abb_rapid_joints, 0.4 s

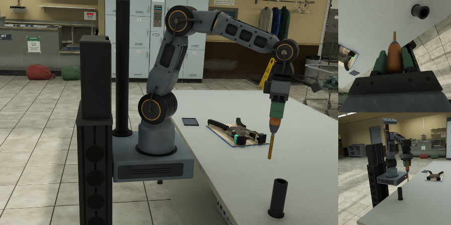R joints 36 8 100 1 72 -5, 390 -243 283, 0 0 -100, -53 -85 0, 34. Torso joints 430. Base. Camera -151 -1150 567, 20 93 -29, 98 -20 5
MoveAbsJ [36.5,8.0,99.8,0.8,72.3,-4.8], vmax, fine, tool0;
g_MoveTo 34.0;
Set_torso [430.0];
Set_base [0.0,0.0,0.0];

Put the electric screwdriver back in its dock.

MoveAbsJ [47.1,16.5,87.9,0.5,75.6,-0.8], vmax, fine, tool0;
g_MoveTo 24.1;
